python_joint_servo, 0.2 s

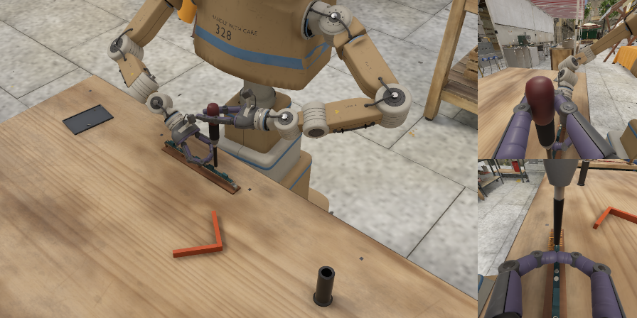R joints 50 21 -73 91 -35 -6 138, 385 73 56, 12 85 -51, 99 -14 0, 0, tips 0 -7 129, 0 4 130. L joints 58 59 -74 118 -12 22 154, 369 75 242, 13 -98 -11, -99 -14 2, 8, tips 0 -13 148, 0 -38 157. Torso joints 453. Base. Camera 1352 844 1178, -61 -42 -67, -56 83 -1
right.servo_j([0.878, 0.367, -1.269, 1.587, -0.606, -0.100, 2.412])
right.gripper.move(0.000)
right.move_thumb(0.000, -0.007, 0.129)
right.move_index(0.000, 0.004, 0.130)
left.servo_j([1.006, 1.036, -1.293, 2.064, -0.215, 0.380, 2.694])
left.gripper.move(0.008)
left.move_thumb(0.000, -0.013, 0.148)
left.move_index(0.000, -0.038, 0.157)
torso.move(0.453)
base.move(0.000, 0.000, 0.000)

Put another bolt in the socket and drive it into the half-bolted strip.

right.move_thumb(0.000, -0.005, 0.128)
right.move_index(0.000, 0.000, 0.128)
left.servo_j([0.994, 1.038, -1.299, 2.051, -0.211, 0.393, 2.676])
left.gripper.move(0.000)
left.move_thumb(0.013, -0.056, 0.111)
left.move_index(-0.014, 0.019, 0.144)
